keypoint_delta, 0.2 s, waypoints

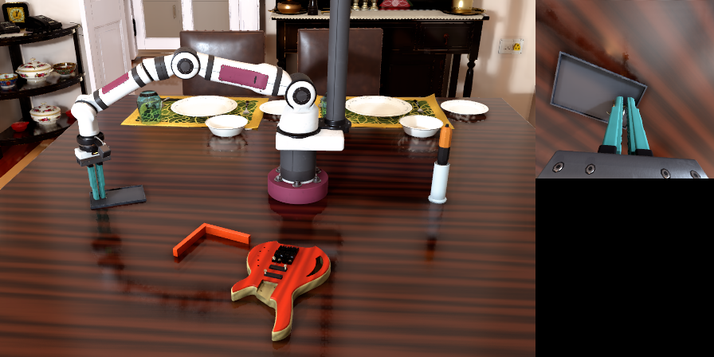R -466 684 1369, 0 100 0, -82 0 -57, 6. Camera 1467, 0 42 91, 100 1 0

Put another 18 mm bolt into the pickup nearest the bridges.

R510479491506500490513500494
